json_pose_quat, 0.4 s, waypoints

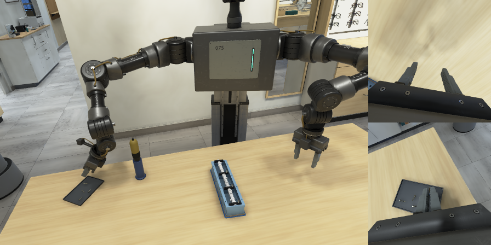R 454 -643 58, 8 -61 -78, -99 -14 1, 6. L 400 270 116, 0 0 -100, 73 69 0, 60. Base. Camera 1174 -75 744, -85 -13 -51, -12 99 -7
{"right": {"position": [0.454, -0.643, 0.058], "rotation": [0.219, 0.715, -0.618, 0.245], "gripper": 0.006}, "left": {"position": [0.400, 0.270, 0.116], "rotation": [0.001, 0.396, 0.918, 0.000], "gripper": 0.060}, "base": [0.000, 0.000, 0.000]}

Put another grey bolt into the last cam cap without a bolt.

{"right": {"position": [0.488, -0.631, 0.119], "rotation": [0.171, 0.736, -0.629, 0.180], "gripper": 0.000}}
